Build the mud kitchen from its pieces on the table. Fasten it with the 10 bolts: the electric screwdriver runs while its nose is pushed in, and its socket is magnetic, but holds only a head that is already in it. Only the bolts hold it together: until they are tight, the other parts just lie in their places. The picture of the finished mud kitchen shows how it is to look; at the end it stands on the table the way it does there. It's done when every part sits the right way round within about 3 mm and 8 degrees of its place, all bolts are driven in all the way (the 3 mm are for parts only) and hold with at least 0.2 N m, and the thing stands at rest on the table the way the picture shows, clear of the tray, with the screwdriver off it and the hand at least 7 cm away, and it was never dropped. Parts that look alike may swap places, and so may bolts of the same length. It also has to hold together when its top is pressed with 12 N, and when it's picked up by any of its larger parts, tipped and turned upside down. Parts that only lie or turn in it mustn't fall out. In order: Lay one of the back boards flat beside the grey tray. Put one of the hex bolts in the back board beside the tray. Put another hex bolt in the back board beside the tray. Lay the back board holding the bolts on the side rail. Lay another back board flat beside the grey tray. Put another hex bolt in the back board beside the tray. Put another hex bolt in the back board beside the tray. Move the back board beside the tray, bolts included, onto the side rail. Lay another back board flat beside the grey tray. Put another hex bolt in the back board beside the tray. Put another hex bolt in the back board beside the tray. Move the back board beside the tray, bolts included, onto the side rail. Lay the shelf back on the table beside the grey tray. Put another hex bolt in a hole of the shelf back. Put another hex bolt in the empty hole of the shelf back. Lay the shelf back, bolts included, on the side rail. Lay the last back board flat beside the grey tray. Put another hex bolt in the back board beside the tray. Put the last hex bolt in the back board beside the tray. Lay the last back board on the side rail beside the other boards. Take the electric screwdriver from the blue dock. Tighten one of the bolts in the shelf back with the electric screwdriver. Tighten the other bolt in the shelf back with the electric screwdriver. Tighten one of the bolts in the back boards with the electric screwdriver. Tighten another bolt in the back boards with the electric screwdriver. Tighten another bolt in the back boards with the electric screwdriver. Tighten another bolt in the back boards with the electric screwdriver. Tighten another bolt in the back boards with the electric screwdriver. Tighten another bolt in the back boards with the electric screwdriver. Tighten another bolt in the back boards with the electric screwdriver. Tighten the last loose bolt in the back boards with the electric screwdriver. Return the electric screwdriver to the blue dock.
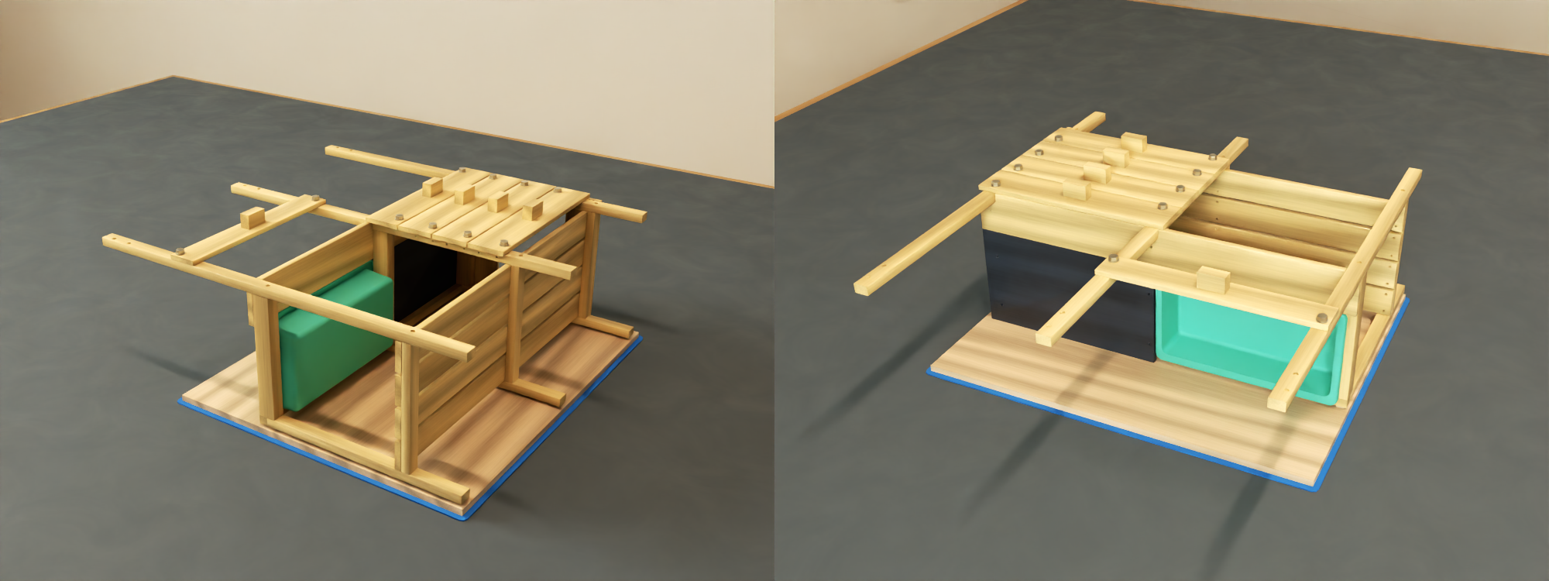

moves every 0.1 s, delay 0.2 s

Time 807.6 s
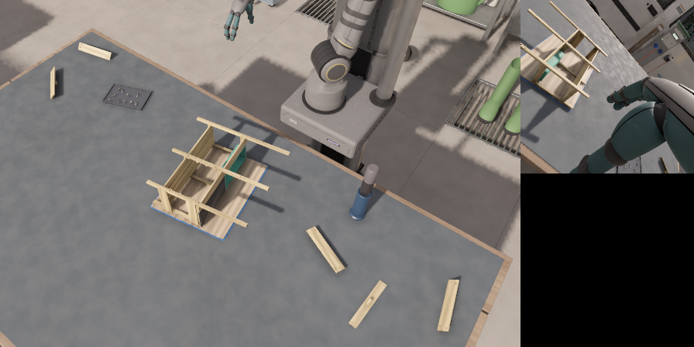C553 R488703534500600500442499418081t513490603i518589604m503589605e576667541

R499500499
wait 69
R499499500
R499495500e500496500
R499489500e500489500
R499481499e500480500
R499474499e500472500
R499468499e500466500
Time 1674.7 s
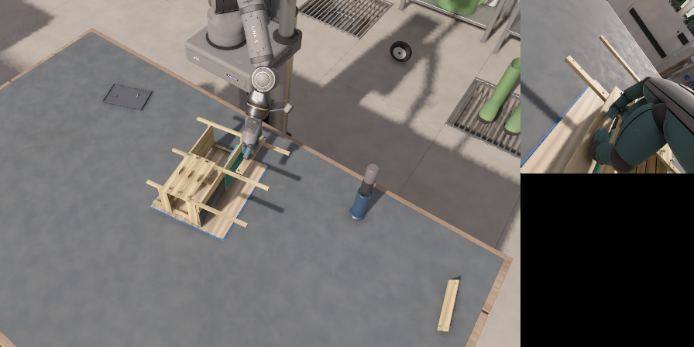C553 R497748454499600499458498409005t515527590i515552591m506538553e487651536

R501508497500498499500
R500505498
R500502500500499500500
hold
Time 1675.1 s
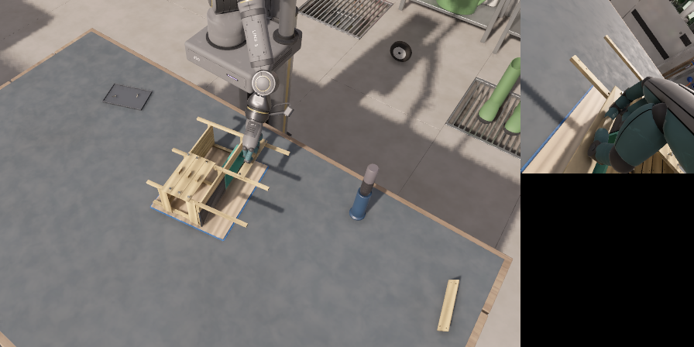C553 R498751453500600499459499409005t515527590i515552591m506538553e488653534

hold
hold
hold
hold
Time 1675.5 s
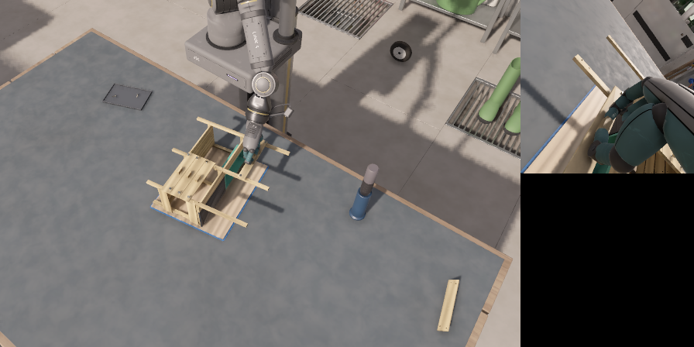C553 R498751452500600499460499408005t515527590i515552591m506538553e488653534

hold
hold
hold
hold
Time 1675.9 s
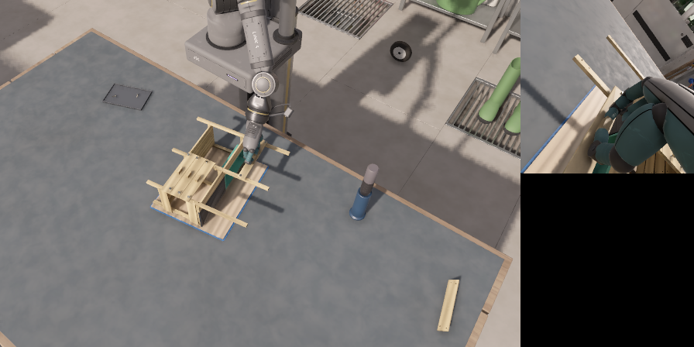C553 R498751452500600499460499408005t515527590i515552591m506538553e488653534

R499500500499501500500
R499500500498501501500
R499501500
R499501500
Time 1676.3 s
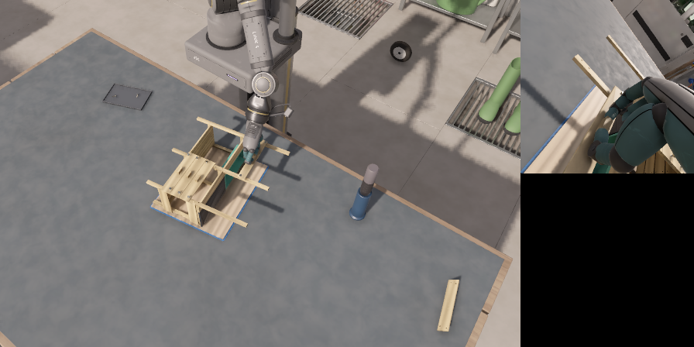C553 R498751452500600499460499408005t515527590i515552591m506538553e488653534

R499501500
R499501500t500505498
R499501500
R499501500
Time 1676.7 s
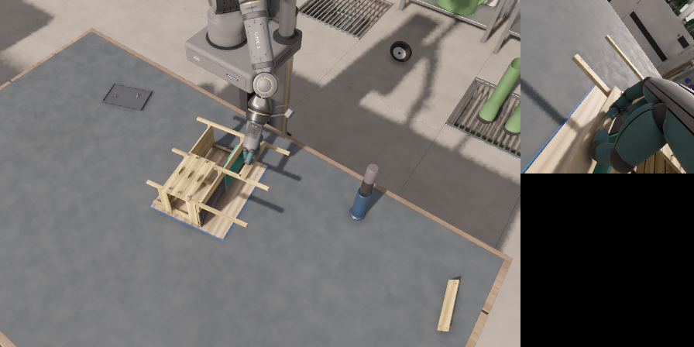C553 R498752452499600497459497409005t515527590i515552591m506538553e489653534

R499500500500501500500
hold
hold
R500499501
